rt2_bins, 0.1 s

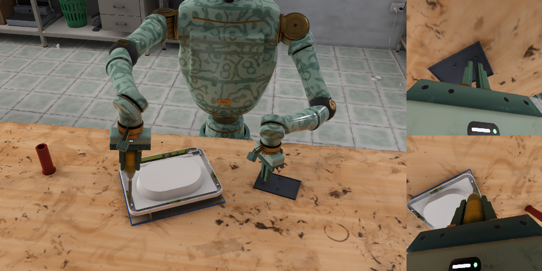R 667 -238 198, 5 -11 -99, 26 -96 12, 33. L 486 174 34, 0 0 -100, -83 -55 0, 10. Base. Camera 1470 75 937, -79 -10 -60, -12 99 0

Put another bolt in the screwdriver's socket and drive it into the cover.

0 129 126 128 132 130 128 255 128 128 128 128 128 128 232 128 128 128
